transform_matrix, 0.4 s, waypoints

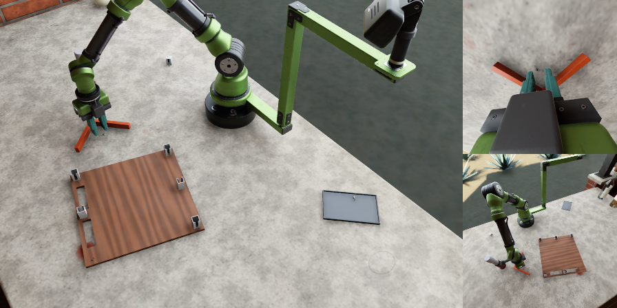R 391 -166 29, 1 0 -100, 100 6 1, 24. Camera 659 857 970, -41 -54 -74, -79 61 0
matrix: -0.064 0.998 0.006 0.391 0.998 0.064 -0.002 -0.166 -0.002 0.006 -1.000 0.029; gripper: 0.024

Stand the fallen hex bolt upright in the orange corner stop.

matrix: -0.324 0.946 0.005 0.390 0.946 0.324 -0.001 -0.169 -0.003 0.005 -1.000 0.029
